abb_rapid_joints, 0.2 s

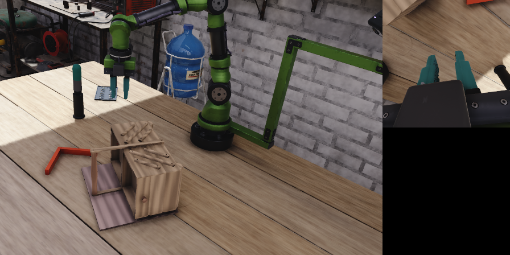R joints 56 8 27 105 -27 81 -93, 313 -185 216, 0 1 -100, 68 -74 0, 29. Camera 1016 626 708, -71 -51 -49, -63 77 12
MoveAbsJ [55.9,7.6,27.4,104.5,-26.8,81.4,-93.2], vmax, fine, tool0;
g_MoveTo 28.8;

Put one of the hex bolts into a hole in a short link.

MoveAbsJ [52.6,8.8,17.1,105.8,-24.5,77.7,-90.0], vmax, fine, tool0;
